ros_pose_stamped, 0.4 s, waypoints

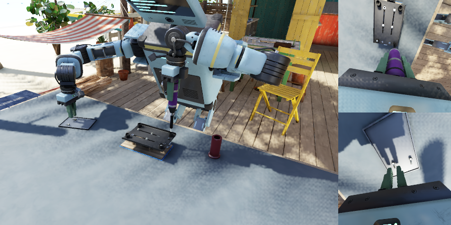R 489 -368 35, 1 -5 -100, 99 17 0, 12. L 428 140 235, 0 -4 -100, -100 0 0, 33. Base. Camera 1107 476 566, -78 -40 -47, -47 88 4
right_pose: {position: {x: 0.4886, y: -0.3678, z: 0.0354}, orientation: {x: 0.645, y: 0.763, z: -0.016, w: 0.020}}
right_gripper: {position: 0.0122}
left_pose: {position: {x: 0.4283, y: 0.1397, z: 0.2351}, orientation: {x: 0.707, y: -0.707, z: 0.012, w: 0.015}}
left_gripper: {position: 0.0328}
base: {forward: 0.0000, left: 0.0000, turn_left: 0.000}

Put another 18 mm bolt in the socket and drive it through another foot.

right_pose: {position: {x: 0.4888, y: -0.3676, z: 0.0290}, orientation: {x: 0.632, y: 0.774, z: -0.019, w: 0.023}}
left_pose: {position: {x: 0.4285, y: 0.1406, z: 0.2315}, orientation: {x: 0.707, y: -0.707, z: 0.012, w: 0.015}}
left_gripper: {position: 0.0003}
base: {forward: 0.0000, left: -0.0002, turn_left: 0.000}
